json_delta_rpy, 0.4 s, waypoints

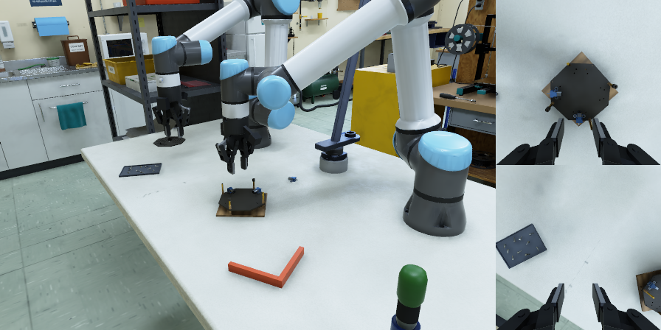R 488 -267 947, 1 -1 -100, -59 81 -1, 40. L 408 5 888, 1 -2 -100, 99 12 1, 41. Camera 917 860 1295, -50 -78 -38, -83 55 -5

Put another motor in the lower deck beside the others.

{"right": {"position": {"x": -70.0, "y": 62.8, "z": -13.8}, "rotation": {"roll": 0.2, "pitch": 0.3, "yaw": 11.5}}, "left": {"position": {"x": -26.2, "y": 81.0, "z": 2.5}, "rotation": {"roll": 0.5, "pitch": 0.4, "yaw": 5.3}}}
